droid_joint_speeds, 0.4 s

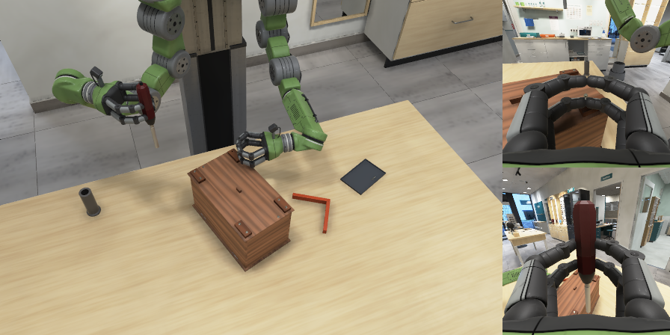R joints 55 -5 62 82 137 -113 88, 477 -328 1257, 71 70 8, 71 -71 -2, 20, tips 19 -18 145, 18 17 145, -18 18 146, -18 -18 145. L joints -5 -15 75 29 126 -117 37, 458 -85 981, -18 -98 -6, -98 18 -1, 0, tips 18 7 130, 18 -6 129, -18 -7 130, -18 6 130. Torso joints 674. Base. Camera 1341 -361 1988, -61 23 -76, 34 94 0

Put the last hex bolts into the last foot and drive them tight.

[0.00, 0.00, 0.00, 0.00, 0.00, 0.00, 0.00, 0.97, 0.000, 0.000, 0.000, 0.000, 0.000, 0.000, 0.000, 0.000, 0.000, 0.000, 0.000, 0.000, 0.00, 0.02, -0.02, -0.01, 0.00, 0.00, 0.00, 1.00, 0.000, 0.000, 0.000, 0.000, 0.000, 0.000, 0.000, 0.000, 0.000, 0.000, 0.000, 0.000, 0.000, 0.000, 0.000, 0.000]
